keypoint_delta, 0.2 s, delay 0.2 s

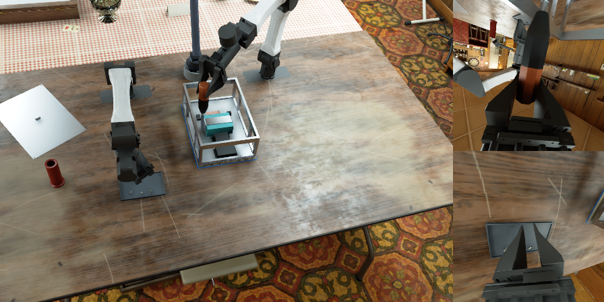R -183 1271 930, 27 95 14, 79 -30 53, 20. L 20 1089 1121, -54 34 -77, 82 -1 -57, 34. Camera 2071, 7 78 63, 100 -9 0

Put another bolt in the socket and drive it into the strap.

R504502479481503477475510500 L500500500491500506508500494
